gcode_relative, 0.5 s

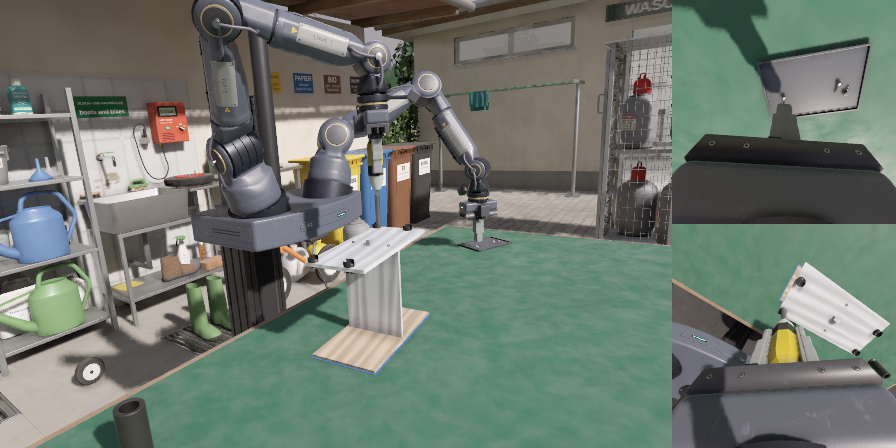R 401 -92 335, -1 0 -100, 65 -76 0, 33. L 432 450 38, 2 -2 -100, 64 77 0, 0. Base. Camera 929 -908 436, -61 76 -23, 79 61 -7

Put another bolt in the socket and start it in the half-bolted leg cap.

T1 G91 G1 X0.0 Y0.0 Z0.0 A0.0 B0.0 C0.0 S0.0
T2 G91 G1 X2.1 Y-3.0 Z-1.9 A-0.3 B-0.2 C0.2 S10.0
